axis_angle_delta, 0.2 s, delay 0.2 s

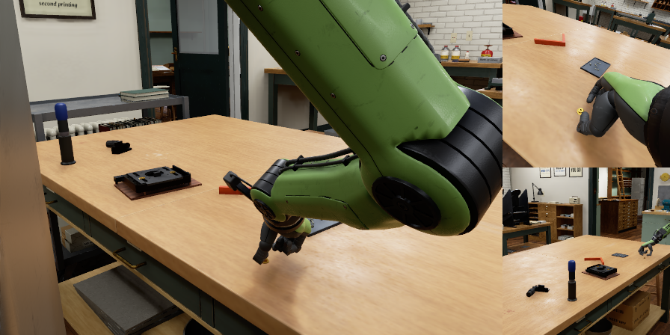R 369 -397 14, 30 22 -93, 59 -81 0, 12, tips 18 27 107, 18 66 108, 6 44 74, -10 40 66. Base. Camera -271 -149 389, 91 -30 -29, -32 -95 -1

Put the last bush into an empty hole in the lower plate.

position: 0.2 0.2 -0.6; rotation: 0.03 0.03 1.00 0.5; gripper: 1.2; thumb: 0.0 0.1 0.0; index: 0.0 0.0 0.0; middle: 0.0 0.0 0.0; ring: 0.0 0.0 0.0
base: 0.0 0.0 0.0
